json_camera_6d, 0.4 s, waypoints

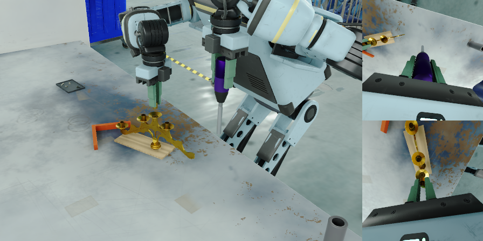R -77 -57 1170, 0 88 48, 55 -40 74, 13. L 98 -97 937, 0 87 49, 55 41 -73, 36. Base. Camera 1442, 1 -88 -48
{"right": {"position": [-0.077, -0.057, 1.170], "rotation": [-0.837, -0.266, 0.479, 0.548, -0.399, 0.735], "gripper": 0.013}, "left": {"position": [0.098, -0.097, 0.937], "rotation": [0.837, -0.267, 0.478, 0.547, 0.412, -0.729], "gripper": 0.036}, "base": [0.000, 0.000, 0.000]}

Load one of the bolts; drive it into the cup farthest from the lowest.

{"right": {"position": [-0.078, -0.040, 1.179], "rotation": [-0.837, -0.266, 0.479, 0.548, -0.399, 0.735], "gripper": 0.008}, "left": {"position": [0.098, -0.098, 0.936], "rotation": [0.837, -0.266, 0.478, 0.547, 0.412, -0.729], "gripper": 0.000}, "base": [0.000, 0.000, 0.000]}
